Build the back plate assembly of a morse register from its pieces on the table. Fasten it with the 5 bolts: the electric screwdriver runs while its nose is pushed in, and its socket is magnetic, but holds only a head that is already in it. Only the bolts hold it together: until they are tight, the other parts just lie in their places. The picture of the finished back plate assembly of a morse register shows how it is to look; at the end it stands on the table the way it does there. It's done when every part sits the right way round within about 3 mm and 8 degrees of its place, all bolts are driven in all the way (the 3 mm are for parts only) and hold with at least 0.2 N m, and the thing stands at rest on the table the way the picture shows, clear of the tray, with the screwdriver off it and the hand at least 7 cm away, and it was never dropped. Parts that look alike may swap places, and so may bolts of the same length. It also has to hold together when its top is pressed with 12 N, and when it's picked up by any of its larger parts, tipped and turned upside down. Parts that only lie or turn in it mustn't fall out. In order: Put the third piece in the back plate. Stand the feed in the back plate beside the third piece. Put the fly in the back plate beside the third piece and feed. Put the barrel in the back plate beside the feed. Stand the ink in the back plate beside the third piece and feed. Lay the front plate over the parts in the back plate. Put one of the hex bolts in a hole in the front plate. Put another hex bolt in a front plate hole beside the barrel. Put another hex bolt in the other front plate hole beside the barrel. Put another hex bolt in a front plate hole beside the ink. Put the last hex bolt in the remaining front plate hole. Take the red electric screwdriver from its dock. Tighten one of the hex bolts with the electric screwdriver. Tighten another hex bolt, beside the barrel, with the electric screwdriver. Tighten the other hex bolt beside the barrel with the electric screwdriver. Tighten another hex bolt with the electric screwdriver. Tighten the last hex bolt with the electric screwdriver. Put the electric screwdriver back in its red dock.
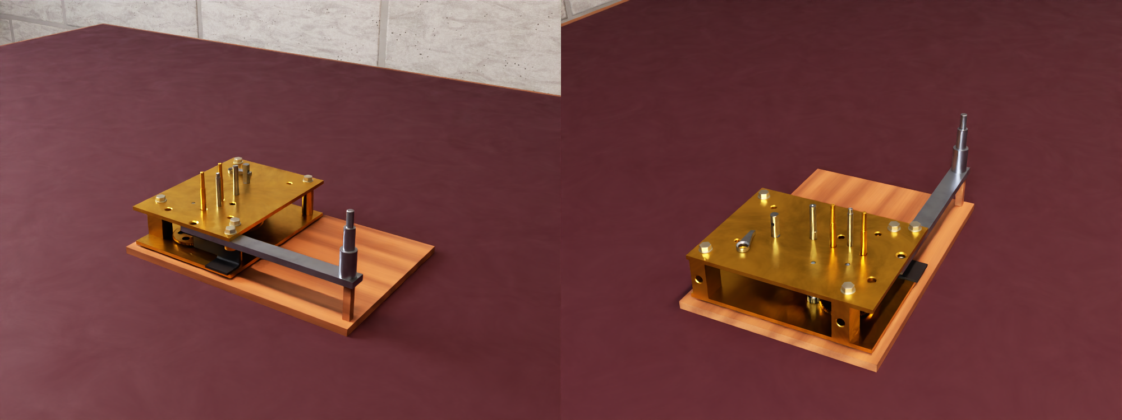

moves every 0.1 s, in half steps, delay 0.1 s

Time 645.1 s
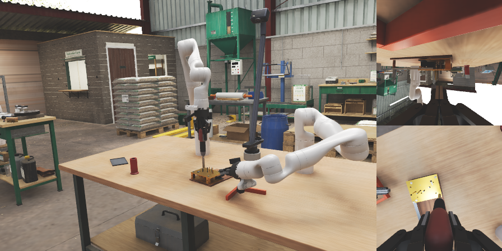C510 R514580620499600499449501586035e500461688 L533610575451529582414500449000e649569515

R500520503
R500520503
hold
R500520503
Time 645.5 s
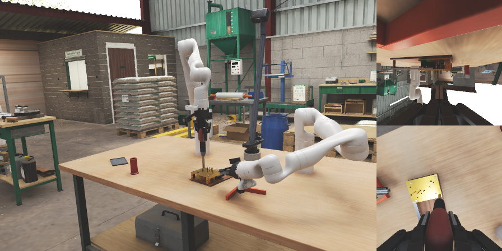C510 R514580620499600499449501586035e500461689 L533610575451529582414500449000e649569515

hold
hold
R501520502
hold
